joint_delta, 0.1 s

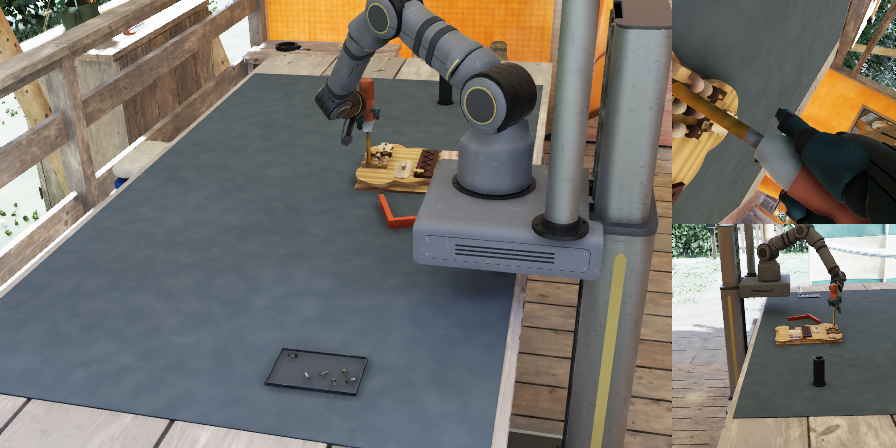R joints 30 57 -7 87 -88 57 61, 352 -436 141, -75 -52 -40, 60 -80 -8, 0, tips 57 79 66, 17 26 68, 4 21 56. Torso joints 588. Base. Camera -45 1407 831, 25 -85 -46, -97 -26 -4

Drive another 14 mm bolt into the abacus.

R500505500499500499503500t497501502i501499492m501504495 B500500500
